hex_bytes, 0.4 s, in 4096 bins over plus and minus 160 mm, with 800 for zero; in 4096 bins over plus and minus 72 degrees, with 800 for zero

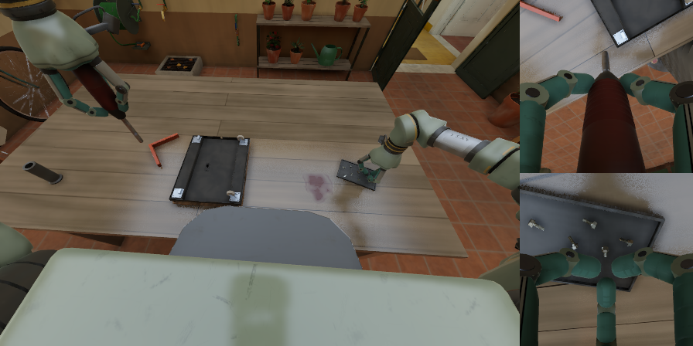R 429 586 355, -3 100 -9, 71 -4 -70, 13, tips 0 -14 133, 12 7 133, -12 7 132. L -315 235 318, 0 100 0, 100 0 -8, 26, tips 0 22 145, 18 -10 145, -18 -10 144. Base. Camera 1367, 0 85 53, 100 0 0

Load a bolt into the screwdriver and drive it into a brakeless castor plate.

8237F68BA84586B8CFE8B800800800800800800800800800800800800800800800EAC800800800800800800800800800800800800
